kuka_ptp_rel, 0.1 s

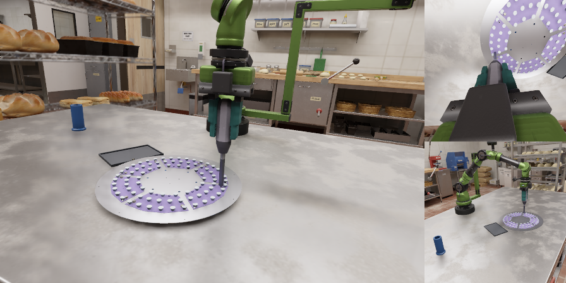R joints -17 38 2 75 -24 81 -10, 480 158 133, -1 0 -100, 11 -99 0, 30. Camera 933 319 263, -88 -36 -30, -39 92 5

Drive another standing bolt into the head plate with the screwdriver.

PTP_REL {A1 0.01, A2 0.08, A3 0.01, A4 0.16, A5 0.10, A6 -0.29, A7 0.11}
GRIP(0.7)
